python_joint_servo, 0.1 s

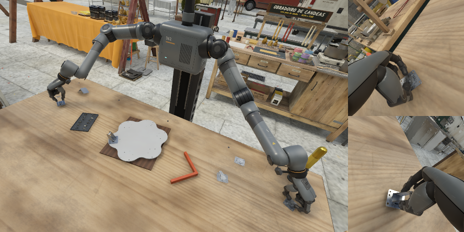R joints 22 81 -51 88 39 -48 84, 558 -575 40, -1 -1 -100, 69 -72 0, 7, tips 16 30 123, 25 62 125, 6 45 63, -14 43 57. L joints 19 46 16 44 16 -49 34, 484 773 9, 1 2 -100, -49 -87 -2, 8, tips 17 -29 107, 25 -64 109, 6 -44 75, -13 -40 67. Torso joints 636. Camera 1036 405 690, -72 -30 -63, -46 88 11
right.servo_j([0.385, 1.414, -0.888, 1.533, 0.689, -0.832, 1.458])
right.gripper.move(0.007)
right.move_thumb(0.016, 0.030, 0.123)
right.move_index(0.025, 0.062, 0.125)
right.move_middle(0.006, 0.045, 0.063)
right.move_ring(-0.014, 0.043, 0.057)
left.servo_j([0.328, 0.802, 0.280, 0.773, 0.274, -0.854, 0.585])
left.gripper.move(0.008)
left.move_thumb(0.017, -0.029, 0.107)
left.move_index(0.025, -0.064, 0.109)
left.move_middle(0.006, -0.044, 0.075)
left.move_ring(-0.013, -0.040, 0.067)
torso.move(0.636)

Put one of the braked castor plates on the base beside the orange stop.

right.gripper.move(0.000)
right.move_thumb(0.019, 0.044, 0.120)
right.move_index(0.024, 0.046, 0.120)
right.move_ring(-0.013, 0.043, 0.057)
left.move_index(0.025, -0.063, 0.108)
